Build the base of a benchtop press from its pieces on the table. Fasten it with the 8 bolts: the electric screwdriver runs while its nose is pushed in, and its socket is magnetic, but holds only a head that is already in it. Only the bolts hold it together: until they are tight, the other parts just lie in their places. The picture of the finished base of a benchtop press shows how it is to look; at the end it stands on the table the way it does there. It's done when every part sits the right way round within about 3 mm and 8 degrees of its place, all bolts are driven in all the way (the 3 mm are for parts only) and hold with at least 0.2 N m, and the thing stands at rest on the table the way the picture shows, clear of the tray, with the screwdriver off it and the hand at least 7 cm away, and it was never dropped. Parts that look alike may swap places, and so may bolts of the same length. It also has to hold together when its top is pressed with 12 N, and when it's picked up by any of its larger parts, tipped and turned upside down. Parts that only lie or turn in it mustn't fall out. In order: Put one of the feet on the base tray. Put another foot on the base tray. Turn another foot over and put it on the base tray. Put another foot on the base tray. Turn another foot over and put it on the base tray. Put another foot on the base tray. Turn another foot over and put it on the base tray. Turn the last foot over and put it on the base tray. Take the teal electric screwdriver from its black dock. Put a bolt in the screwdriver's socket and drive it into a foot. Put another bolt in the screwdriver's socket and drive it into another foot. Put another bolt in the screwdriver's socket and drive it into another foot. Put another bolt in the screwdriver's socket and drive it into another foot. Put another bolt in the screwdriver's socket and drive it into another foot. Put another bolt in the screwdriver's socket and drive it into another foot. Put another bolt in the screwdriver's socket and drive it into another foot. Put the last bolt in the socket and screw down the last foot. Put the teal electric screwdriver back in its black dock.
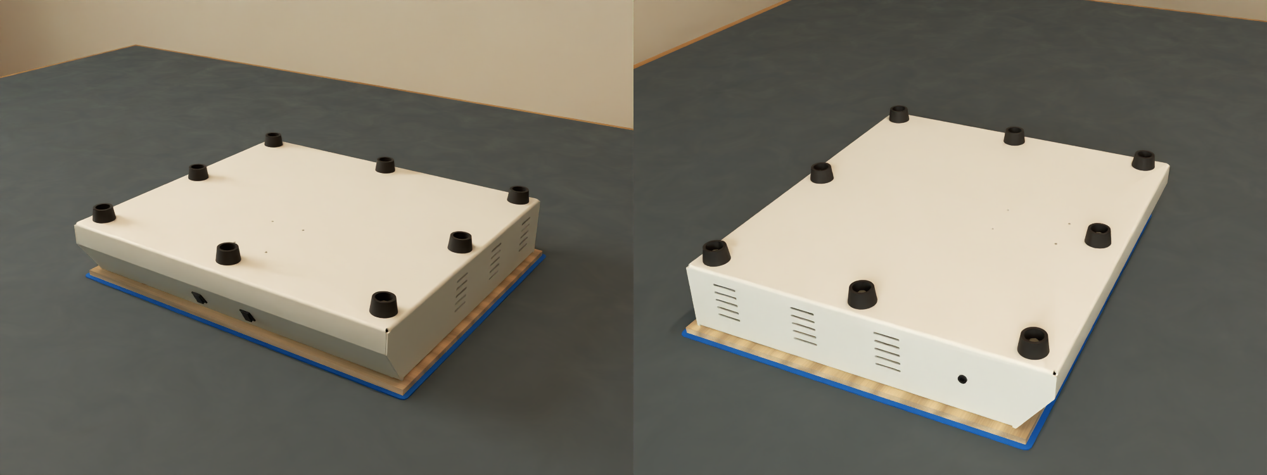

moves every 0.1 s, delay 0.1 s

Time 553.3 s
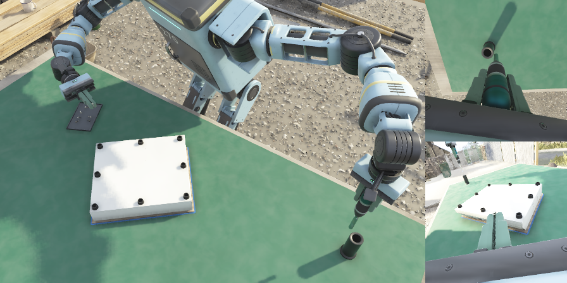C549 R398728484564516425424500435002e372707602 L592701374500600500435500576031e595643450

R510502489 L451495527501502501500
L450496526501503501500
L450496526501503501500
L450496527500502501500
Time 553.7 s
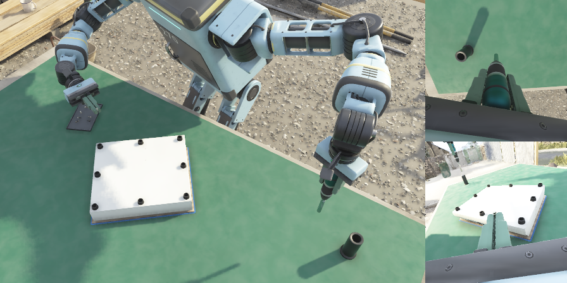C549 R401728480564516425424500435002e373709598 L569698387500600500438500579031e597638458

L451497528500502501500e501499504
L452498528500503501500
L452498527501503501500
L451496527501502501500
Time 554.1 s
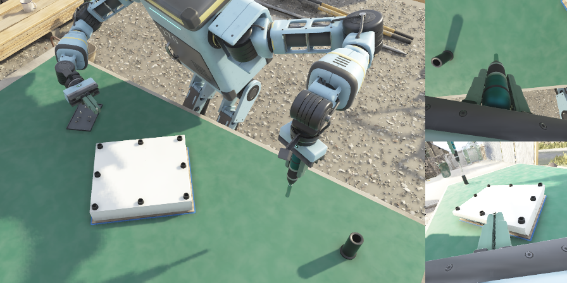C549 R401728480564516425424500435002e373709598 L549697398500600500441500581031e597637459

R500500500 L451496527500502501500
L451496527500503500500e493505480
L451497527501503500500
L450498527501502501500
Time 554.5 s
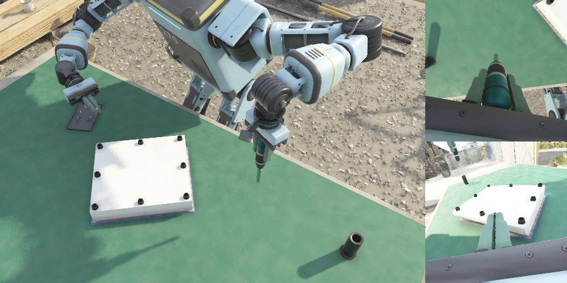C549 R401728480564516425424500435002e373709598 L528695410500600500444500583031e593638451

L450498527500502501500
L450497527500503501500e476523455
L451497526501503501500
L456498523
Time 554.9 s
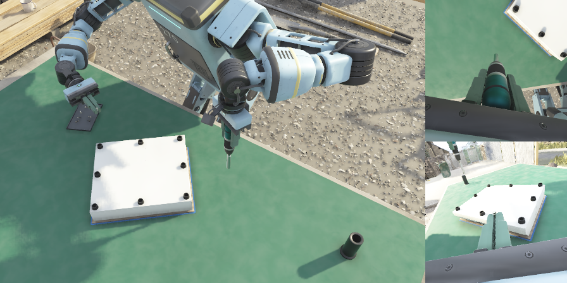C549 R401728480564516425424500435002e373708598 L507694422499600500447500585031e583647432

L461499522501502500500
L461497522500502500500
L460497522500502500500
L457497523500502500500e432532468
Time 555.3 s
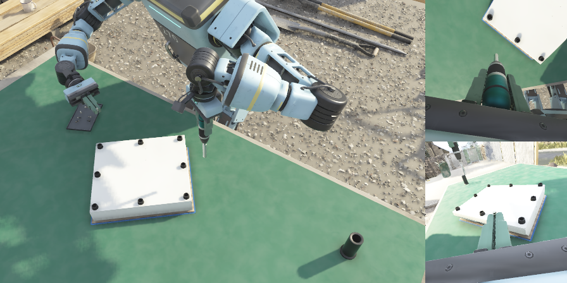C549 R401728480564516425424500435002e373709598 L490694431500600500449500586031e560667414

L455497525500503500500e433510475
L453496527500503500500e435496480
L452496527501503501500e437488486
L451494526501502501500e441480492
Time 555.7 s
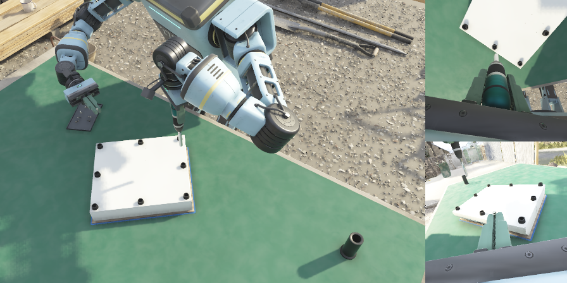C549 R401729480564516425424500435002e373709598 L473693441500600500452500588031e538669406

L451496526500502500500e443475498
L450497527500503501500e446470503
L451498529e448468507
L452497529501502501500e448476512
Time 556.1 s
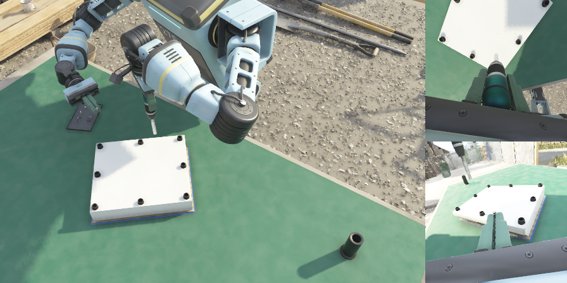C549 R401729480564516425424500435002e373709598 L449691454500600500456500590031e507656406

L452496527501503501500
L451497526501503501500
L452499526501502500500
L452495527500502501500e453493525
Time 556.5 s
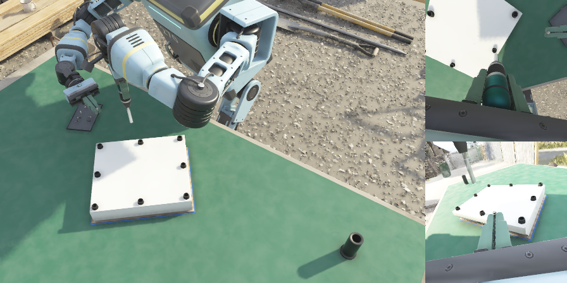C549 R401729480564516425424500435002e373709598 L429690465500600500459500591031e485652414

L452495528500503501500
L454497526501503501500
L459497522
L465498518501502501500
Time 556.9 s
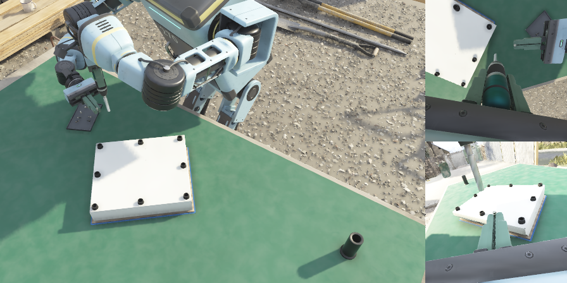C549 R401728480564516425424500435002e373709598 L410689476500600500462500592031e467649427

L472498515
L481498511
L491498505
hold
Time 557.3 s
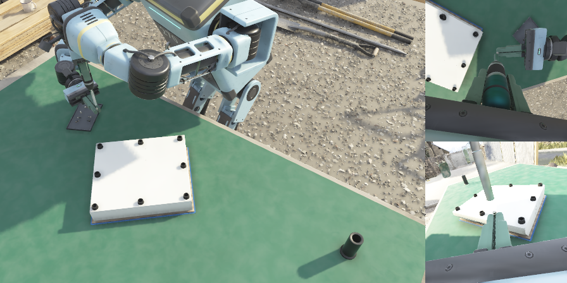C549 R401728480564516425424500435002e373709598 L401688481500600500463500593031e461649433

L500499499
hold
hold
hold
hold
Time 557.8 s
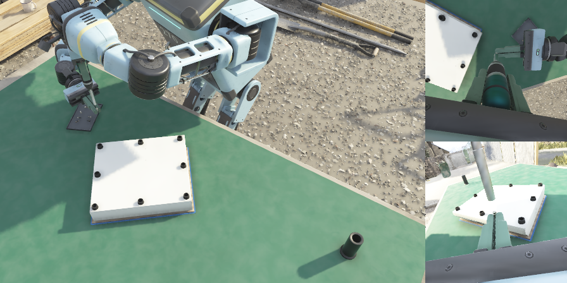C549 R401728480564516425424500435002e373709598 L401688481499600501463499593031e461649433

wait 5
L500500500e500497500
L500505501
L500509501
L500509501500501500500
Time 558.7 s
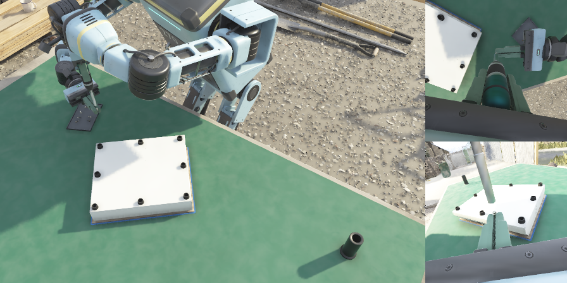C549 R401728480564516425424500435002e372709598 L401690481499600501463499593031e461650433

L501508501
L501505501
hold
L500499500
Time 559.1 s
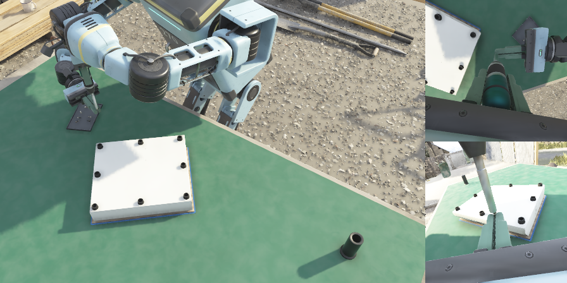C549 R401728480564516425424500435002e372709598 L401693481500600501464499593031e461651433

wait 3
L500499499
L500500499
L500501500
L499501501
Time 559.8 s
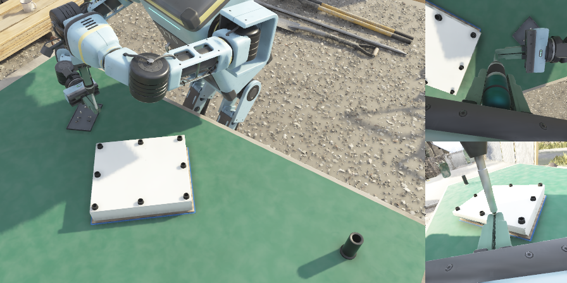C549 R401728480564516425424500435002e372709598 L401693481500600501464499593031e461651432

L498500501
L499500501
R500499500 L501500501
L502500501
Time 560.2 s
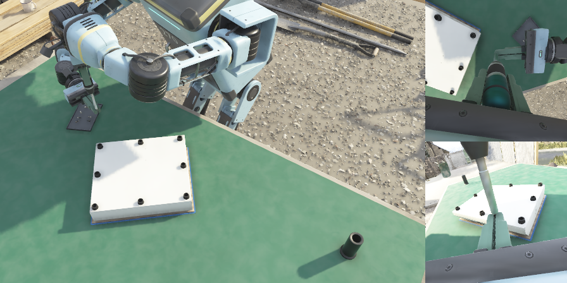C549 R401729480564516425424500435002e372709598 L401693481500600500464500593031e460651433

L502500501
hold
L500500500
L499500499
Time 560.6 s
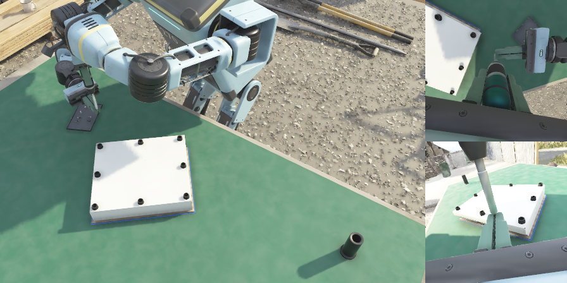C549 R401728480564516425424500435002e372709598 L402693481499600500464500593031e461651433

hold
hold
hold
hold
Le495527503
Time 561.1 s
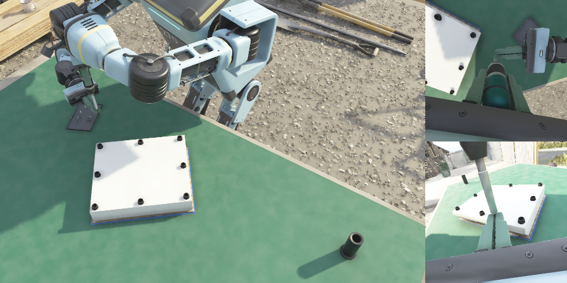C549 R401728480564516425424500435002e372709598 L401693481500600501464499593031e461651433

hold
hold
L500502500
L500505501e501498498
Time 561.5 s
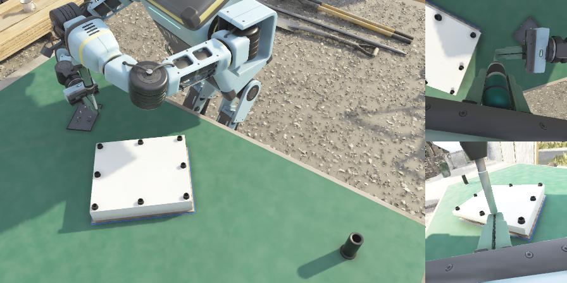C549 R401729480564516425424500435002e373709598 L401694481500600501464499593031e459658433

L500506501
L500505500e502494498
L500503500
hold
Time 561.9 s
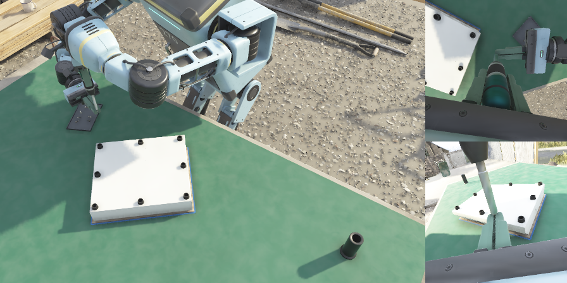C549 R401729480564517425424500435002e372709598 L401695481499600500464499593031e460656433

hold
hold
L500500501
L501497501
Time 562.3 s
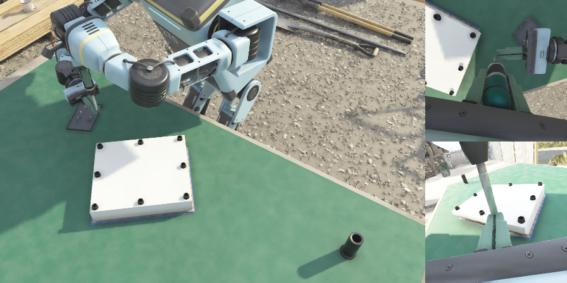C549 R401729480564517425424500435002e372709598 L401695481500600500464499593031e460656433

L501497501
hold
L500499501
hold
hold
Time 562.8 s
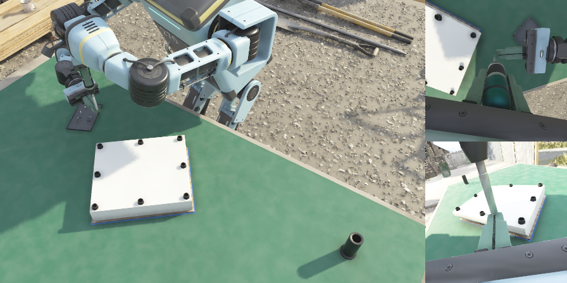C549 R401728480564516425424500435001e372709598 L401694481499600500464500593031e460655433

hold
hold
hold
hold
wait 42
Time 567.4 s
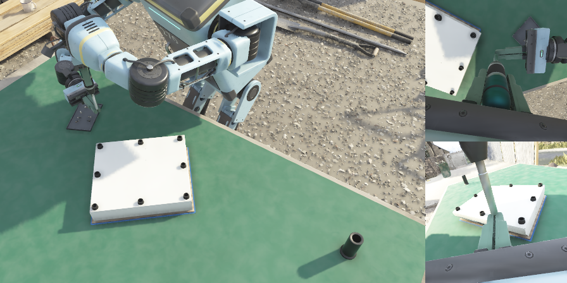C549 R401728480564516425424500435001e372709598 L401694481499600500464500593031e460655433

hold
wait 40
R500501500500500500515
hold
hold
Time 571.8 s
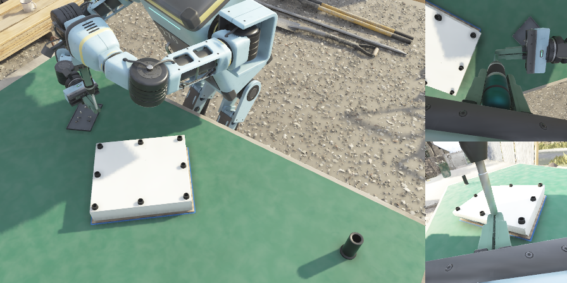C549 R401728480564516425424500435014e373709598 L402694481499600501464499593031e460655433

hold
hold
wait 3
R498500502 L500498498e502495499
R494501509 L501495493e506487496
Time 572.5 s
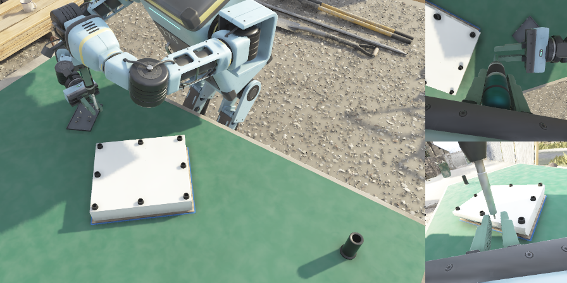C549 R401729481564516425424500435016e373709598 L402694481500600501464499593031e460655433

R488505515502499502500 L502496485500497500500e510486492
R484512519506497508500 L502506476500491500500
R484518519510495515505 L502515469500486500500
R486522519516493521500 L503522465500483500500
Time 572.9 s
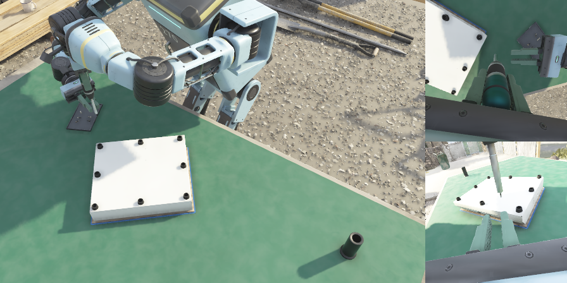C549 R395733488565529429427497432018e370703602 L402696472500600501453499588031e465653428

R487523518519492526500 L503521467500484500500
R487523518521491528500 L503520474500486500500
R487523518521491528500 L501517481500489500500
R485523518521491529500 L501515488500494500500
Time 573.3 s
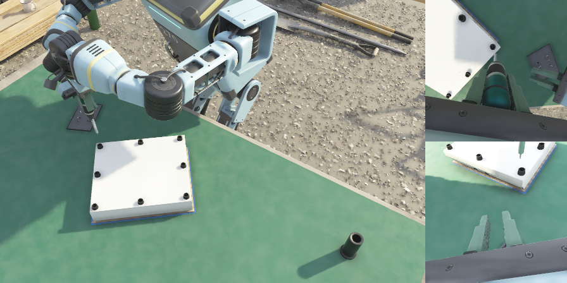C549 R390743496552570452439492421021e363691598 L403705460500600501436499577031e471659423

R483522518521491529500 L500512493e504503496
R483520519521491529504 L500513497500499500500
R482518518520492528500e493487474 L501511499
R483515516518492525500
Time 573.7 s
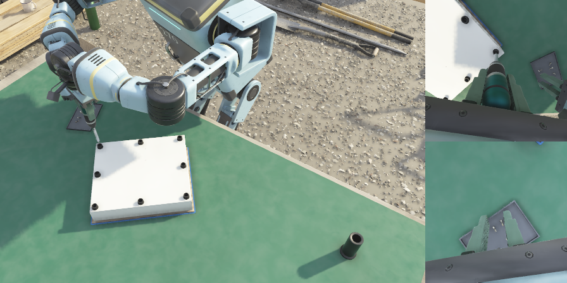C549 R382752504521596482452494412025e360685589 L403711458499600501434499575031e472661422

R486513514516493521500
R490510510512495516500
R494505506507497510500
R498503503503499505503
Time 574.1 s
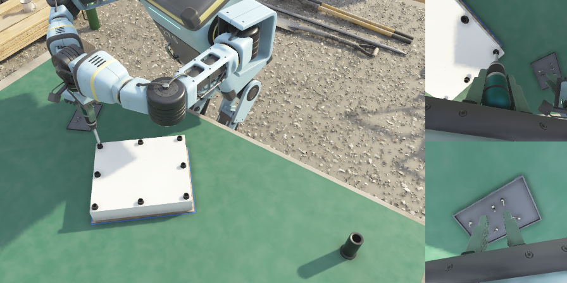C549 R377756508497600500460499408025e359684581 L403711458499600501434499575031e472661422

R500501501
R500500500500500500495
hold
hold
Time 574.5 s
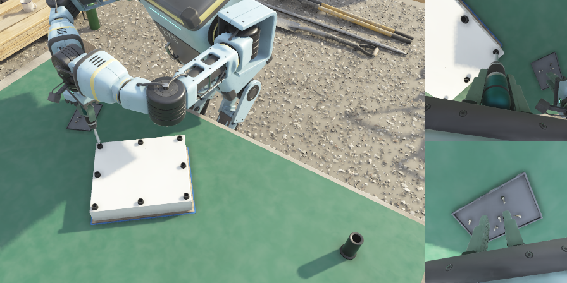C549 R377756508496600501460499408023e359684580 L403711458499600501434499575031e472661422

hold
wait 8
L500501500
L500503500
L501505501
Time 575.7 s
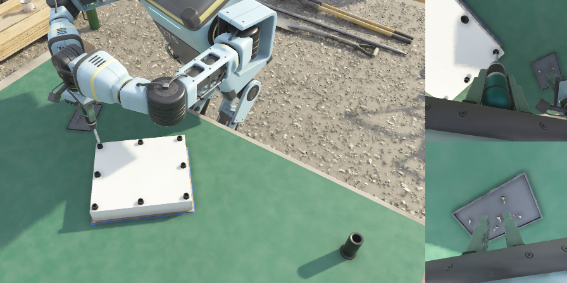C549 R377756508496600501460499408023e359684580 L403711458499600501434499575031e472661422

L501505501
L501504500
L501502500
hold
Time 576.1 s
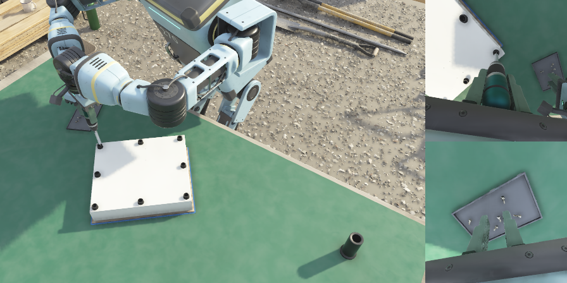C549 R377756508496600501460499408023e359684580 L404714458500600501434499575031e472663421

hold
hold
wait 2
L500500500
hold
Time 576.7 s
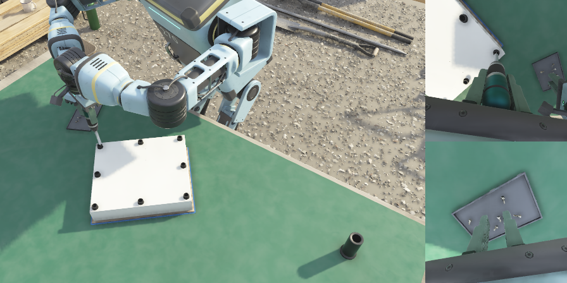C549 R377756508496600501460499408023e359684580 L404714458499600501434499575031e472663421

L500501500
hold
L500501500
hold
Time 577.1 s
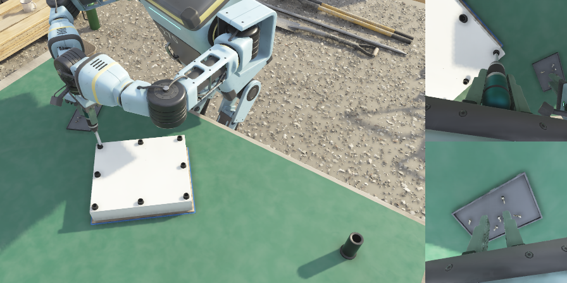C549 R377756508496600501460499408023e359684580 L404714458499600501434499575031e472663421

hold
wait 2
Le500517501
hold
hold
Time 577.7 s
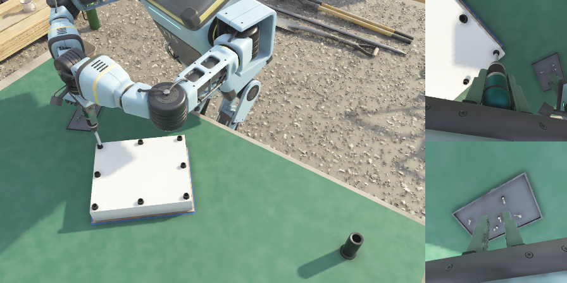C549 R377756508496600501460499408023e359684580 L404714458499600501434499575031e472667422

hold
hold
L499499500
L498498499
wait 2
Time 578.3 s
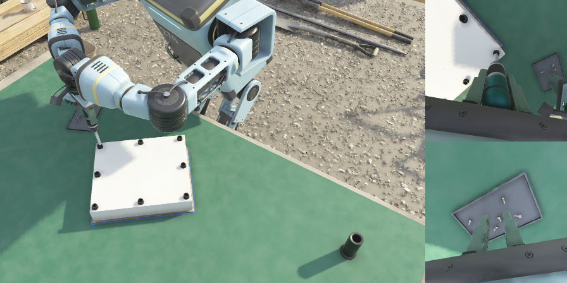C549 R377756508496600501460499408023e359684580 L403714458500600501434499575031e472667422

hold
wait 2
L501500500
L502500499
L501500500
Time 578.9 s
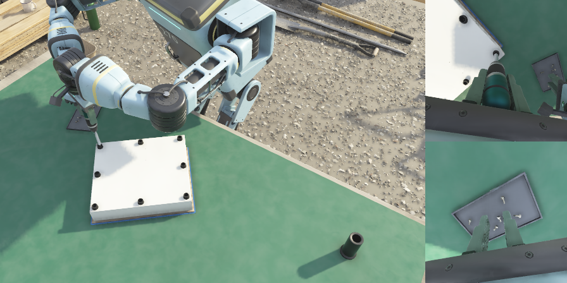C549 R377756508496600501460499408023e359684580 L404714458499600501434499575031e472667422

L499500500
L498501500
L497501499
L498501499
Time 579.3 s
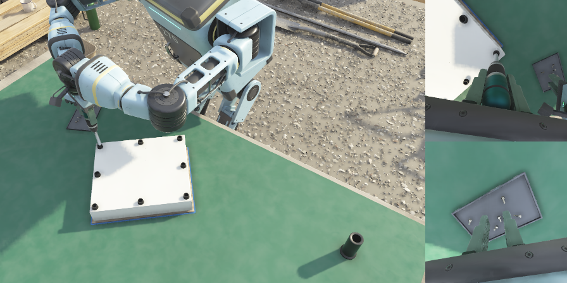C549 R377756508496600501460499408023e359684580 L403714458500600501434499575031e471667422

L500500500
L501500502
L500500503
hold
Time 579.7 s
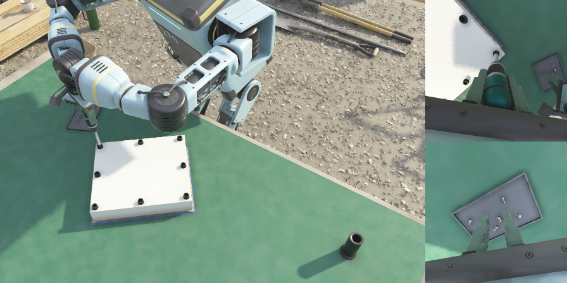C549 R377756508496600501460499408023e359684580 L403714458500600501434499575031e471667422

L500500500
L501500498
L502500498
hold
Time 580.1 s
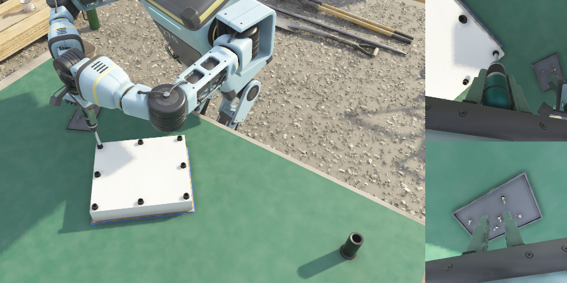C549 R377756508496600501460499408023e359684580 L403714458499600501434498575031e472667422

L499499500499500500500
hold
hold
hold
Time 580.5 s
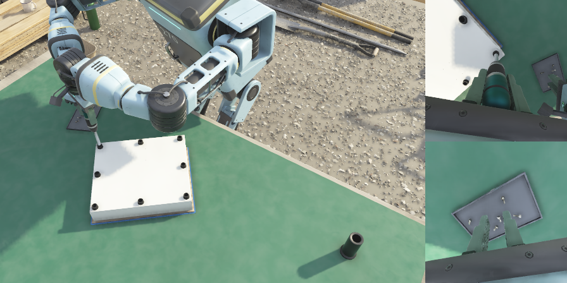C549 R377756508496600501460499408023e359684580 L403714458499600500434499575031e472667422

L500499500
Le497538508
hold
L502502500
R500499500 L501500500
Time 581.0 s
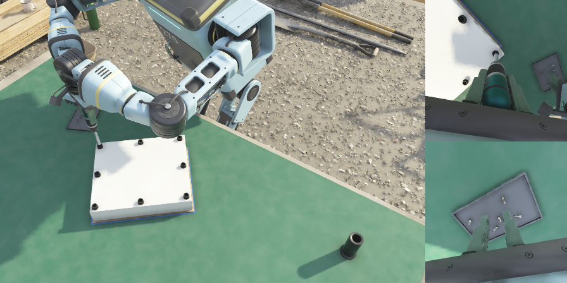C549 R377756508496600501460499408023e359684580 L403714458499600501434499575031e471677424

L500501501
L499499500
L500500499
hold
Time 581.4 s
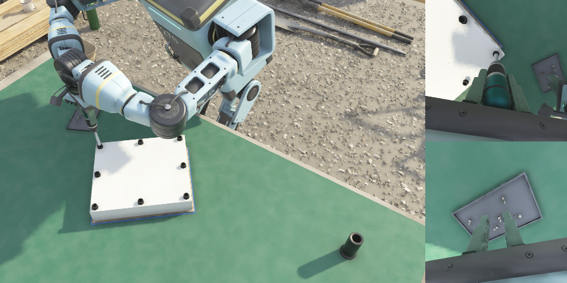C549 R377756508496600501460499408023e359684580 L403714458499600500434499575031e471677424

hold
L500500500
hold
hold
